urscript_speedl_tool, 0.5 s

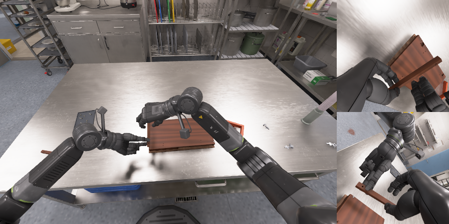R -78 458 342, -24 93 27, -97 -22 -12, 24, tips 15 28 124, 24 66 125, 6 67 125, -10 40 66, -21 39 60. L -90 506 295, 97 22 12, 25 -93 -27, 6, tips 15 -36 124, 24 -57 125, 6 -57 125, -10 -43 56, -22 -42 51. Base. Camera 604, 0 74 67, 100 0 0

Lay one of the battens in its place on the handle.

speedl(in_tool([0.006, -0.003, 0.017, -0.05, 0.00, 0.00]), a=5) # right
rq_move(191) # right
set_thumb([0.000, 0.000, 0.000]) # right
set_index([0.000, 0.000, 0.000]) # right
set_middle([0.000, 0.000, 0.000]) # right
set_ring([0.000, 0.000, 0.000]) # right
set_little([0.000, 0.000, 0.000]) # right
speedl(in_tool([0.000, 0.000, 0.000, 0.00, 0.00, 0.00]), a=5) # left
rq_move(255) # left
set_thumb([0.000, 0.000, 0.000]) # left
set_index([0.000, 0.000, 0.000]) # left
set_middle([0.000, 0.000, 0.000]) # left
set_ring([0.000, 0.000, 0.000]) # left
set_little([0.000, 0.000, 0.000]) # left
set_base([0.000, 0.000, 0.000])
